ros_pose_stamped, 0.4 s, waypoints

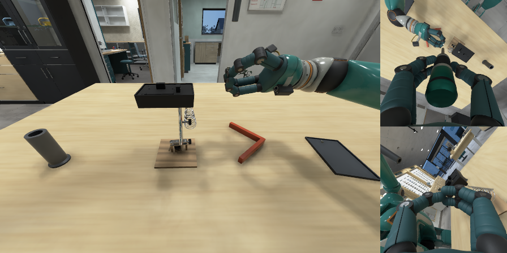R 472 -75 224, -10 99 3, 62 9 -78, 0, tips 0 -5 129, 12 4 130, -12 4 130. L 477 -75 452, 0 -1 -100, -51 86 -1, 25, tips 0 21 145, 12 -21 146, -12 -22 146. Base. Head 0 35. Camera 196 0 286, 82 0 -58, 0 -100 0
right_pose: {position: {x: 0.4721, y: -0.0747, z: 0.2236}, orientation: {x: -0.644, y: -0.262, z: -0.201, w: 0.690}}
right_gripper: {position: 0.0000}
right_thumb: {thumb_x: 0.0000, thumb_y: -0.0051, thumb_z: 0.1286}
right_index: {index_x: 0.0115, index_y: 0.0041, index_z: 0.1301}
right_middle: {middle_x: -0.0115, middle_y: 0.0043, middle_z: 0.1298}
left_pose: {position: {x: 0.4769, y: -0.0751, z: 0.4516}, orientation: {x: 0.265, y: -0.964, z: 0.006, w: 0.003}}
left_gripper: {position: 0.0248}
left_thumb: {thumb_x: 0.0000, thumb_y: 0.0206, thumb_z: 0.1449}
left_index: {index_x: 0.0115, index_y: -0.0210, index_z: 0.1462}
left_middle: {middle_x: -0.0115, middle_y: -0.0216, middle_z: 0.1457}
base: {forward: 0.0000, left: 0.0000, turn_left: 0.000}
head: {pan: 0.001, tilt: 0.613}

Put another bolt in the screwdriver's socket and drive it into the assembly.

right_pose: {position: {x: 0.4720, y: -0.0747, z: 0.2237}, orientation: {x: -0.644, y: -0.262, z: -0.201, w: 0.690}}
right_thumb: {thumb_x: 0.0000, thumb_y: -0.0036, thumb_z: 0.1271}
right_index: {index_x: 0.0115, index_y: 0.0029, index_z: 0.1292}
right_middle: {middle_x: -0.0115, middle_y: 0.0035, middle_z: 0.1291}
left_pose: {position: {x: 0.4795, y: -0.0734, z: 0.4162}, orientation: {x: 0.187, y: -0.982, z: 0.002, w: 0.013}}
left_gripper: {position: 0.0097}
left_thumb: {thumb_x: 0.0000, thumb_y: -0.0004, thumb_z: 0.1359}
left_index: {index_x: 0.0115, index_y: -0.0051, index_z: 0.1400}
left_middle: {middle_x: -0.0115, middle_y: -0.0026, middle_z: 0.1387}
base: {forward: -0.0003, left: 0.0004, turn_left: 0.000}
